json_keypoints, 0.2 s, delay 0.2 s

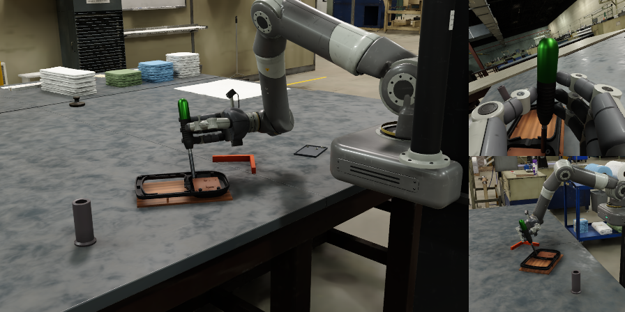R 663 139 155, 35 94 2, 87 -32 -36, 24, tips 0 -26 175, 30 21 178, 0 22 178, -30 22 178. Base. Camera -533 1065 542, 70 -64 -30, -68 -73 -1
{"arm": {"points": [621.1, 26.1, 152.9, 643.7, 145.6, 162.8, 682.3, 131.5, 146.8], "thumb": [0.0, -25.8, 175.4], "index": [30.3, 21.4, 178.0], "middle": [0.0, 21.6, 177.9], "ring": [-30.3, 21.8, 177.8]}, "base": [0.0, 0.0, 0.000]}

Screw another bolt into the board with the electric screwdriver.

{"arm": {"points": [629.8, 18.5, 161.0, 658.7, 135.7, 168.5, 683.6, 126.6, 156.0], "thumb": [0.0, -3.7, 167.2], "index": [30.3, 10.3, 174.6], "middle": [0.0, 9.7, 174.0], "ring": [-30.3, 9.3, 173.7]}}
